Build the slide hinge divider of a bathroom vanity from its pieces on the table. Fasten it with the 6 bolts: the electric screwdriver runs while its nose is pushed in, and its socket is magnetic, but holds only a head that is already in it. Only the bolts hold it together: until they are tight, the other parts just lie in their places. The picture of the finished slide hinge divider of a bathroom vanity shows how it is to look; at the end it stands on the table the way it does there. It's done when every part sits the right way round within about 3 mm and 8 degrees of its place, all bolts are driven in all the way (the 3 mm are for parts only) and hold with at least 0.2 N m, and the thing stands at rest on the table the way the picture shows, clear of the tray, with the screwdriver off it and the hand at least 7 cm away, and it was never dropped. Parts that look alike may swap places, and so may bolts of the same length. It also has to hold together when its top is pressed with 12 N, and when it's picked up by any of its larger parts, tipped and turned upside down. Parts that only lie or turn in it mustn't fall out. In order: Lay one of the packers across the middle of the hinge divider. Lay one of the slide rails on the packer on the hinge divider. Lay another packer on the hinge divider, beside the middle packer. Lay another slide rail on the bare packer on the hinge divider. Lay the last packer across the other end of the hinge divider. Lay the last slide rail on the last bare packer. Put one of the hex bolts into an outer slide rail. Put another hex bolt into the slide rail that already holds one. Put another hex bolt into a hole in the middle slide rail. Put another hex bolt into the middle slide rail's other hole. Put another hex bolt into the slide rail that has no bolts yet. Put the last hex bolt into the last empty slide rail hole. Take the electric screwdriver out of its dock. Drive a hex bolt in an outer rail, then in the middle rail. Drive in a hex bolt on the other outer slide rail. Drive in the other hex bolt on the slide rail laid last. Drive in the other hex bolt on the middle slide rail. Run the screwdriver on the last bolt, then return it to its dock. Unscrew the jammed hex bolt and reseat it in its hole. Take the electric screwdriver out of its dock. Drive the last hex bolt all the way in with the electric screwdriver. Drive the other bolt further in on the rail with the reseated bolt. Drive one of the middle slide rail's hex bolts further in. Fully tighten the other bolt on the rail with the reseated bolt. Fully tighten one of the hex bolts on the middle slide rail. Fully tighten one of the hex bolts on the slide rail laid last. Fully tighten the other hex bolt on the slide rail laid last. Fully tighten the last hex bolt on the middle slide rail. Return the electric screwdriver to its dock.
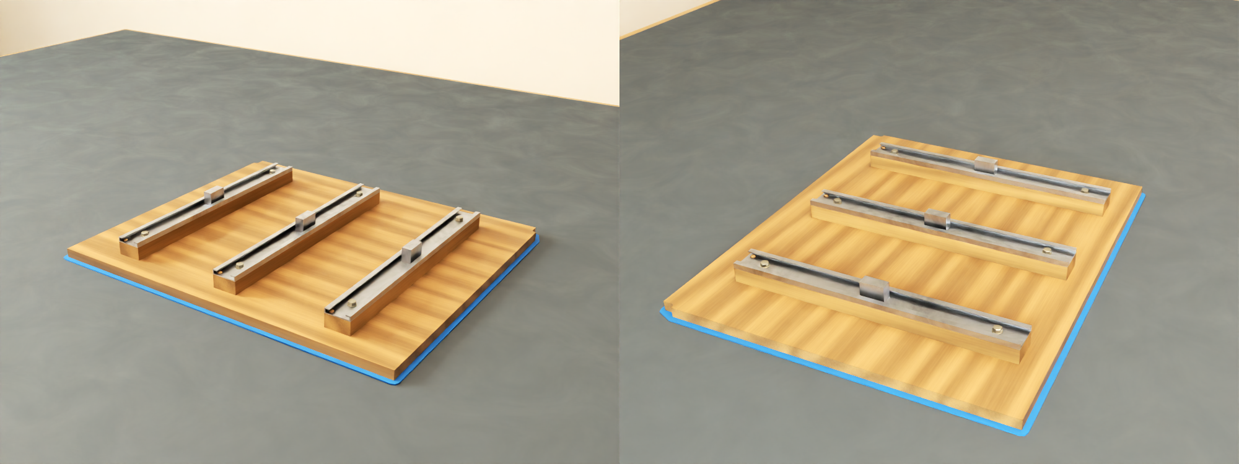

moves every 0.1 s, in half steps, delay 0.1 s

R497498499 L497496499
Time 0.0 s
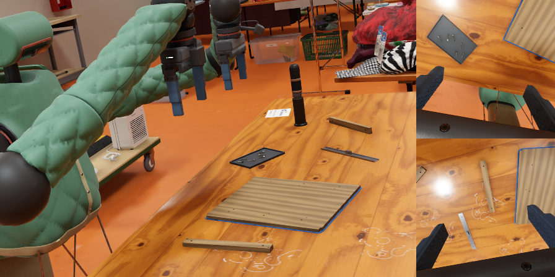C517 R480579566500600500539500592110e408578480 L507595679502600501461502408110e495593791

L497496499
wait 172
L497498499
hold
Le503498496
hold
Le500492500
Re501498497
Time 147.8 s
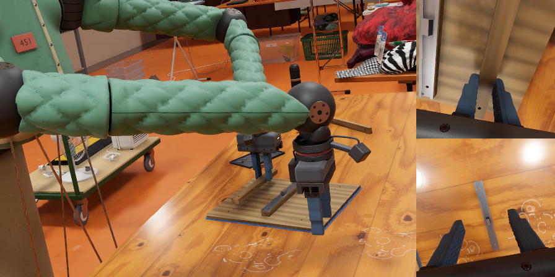C517 R533627504500600500464500407060e411541481 L516653639500600499416501554020e507561759

L478516509
L484516508502498499500
L490512507e503504487
L495510503
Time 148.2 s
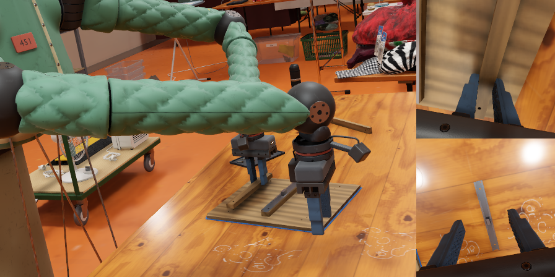C517 R533627504500600500464500407060e411541481 L512657640501600500416501554020e506563759

L498506501
L498506501
L501502502
L500500500
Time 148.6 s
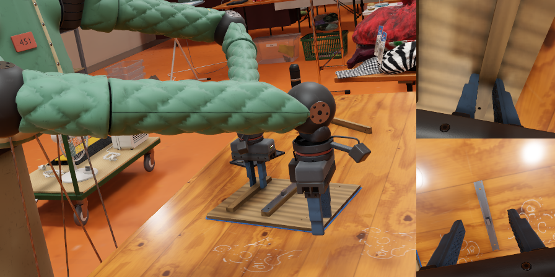C517 R533627504500600500464500407060e411541481 L512659640501600499416501554020e506563759

L500500500
L499498503
L497498504
L495498503
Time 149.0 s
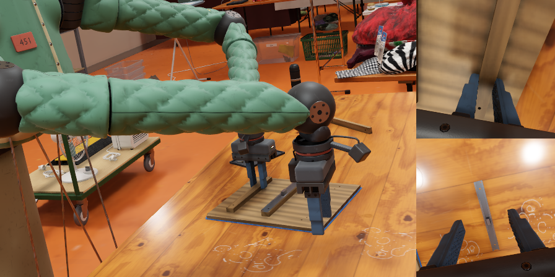C517 R533627504500600500464500407060e411541481 L512659641501600500416501554020e506563759

L494498501
L494498501
L493498499
L495498498
hold
L496498497
hold
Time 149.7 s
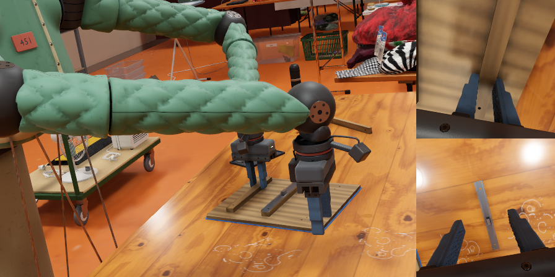C517 R533627504500600500464500407060e411541481 L512659640501600500416501554020e506563759

L496498502500500500516
hold
hold
hold
L498494501
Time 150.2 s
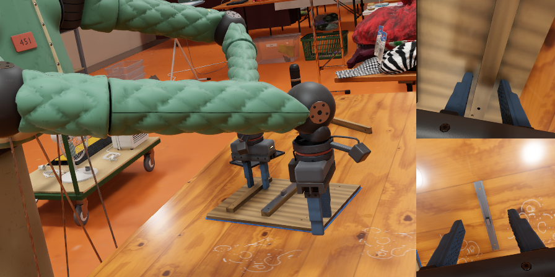C517 R533627504500600500464500407060e411541481 L512659640501600500416501554036e506563759

L498480501
L500460500500500500524
L504438500
L510422502
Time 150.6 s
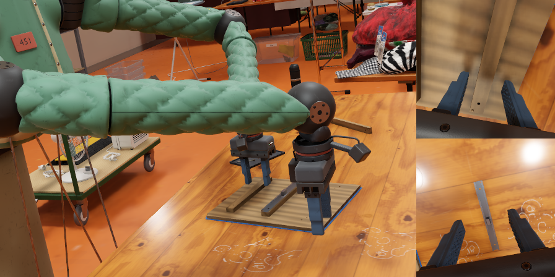C517 R533627504500600500464500407060e411541481 L512655640501600500416501554057e506562760

L510420506
L506426508e509466504
L505442509
L504460507
